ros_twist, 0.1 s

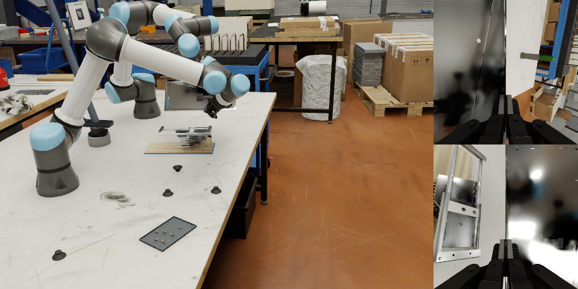R 521 24 177, -62 57 -53, -10 62 78, 1. L 468 106 289, -11 77 -63, -10 63 77, 1. Camera 982 -1584 703, -24 89 -38, 97 24 -4

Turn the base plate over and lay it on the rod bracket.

right_twist: {linear: {x: -0.046, y: -0.058, z: -0.009}, angular: {x: -0.45, y: -0.10, z: 0.01}}
right_gripper: {position: 0.000}
left_twist: {linear: {x: -0.057, y: -0.022, z: -0.056}, angular: {x: -0.44, y: -0.09, z: -0.01}}
left_gripper: {position: 0.000}
